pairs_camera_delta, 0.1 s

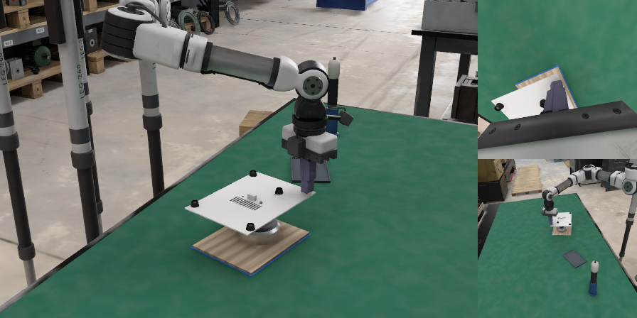R 141 55 1246, 2 92 40, 62 31 -72, 0. Base. Camera 670, -1 -92 -40

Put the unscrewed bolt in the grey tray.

position x=+0 y=+0 z=+0 rotation rx=-0.6 ry=-26.7 rz=-11.3
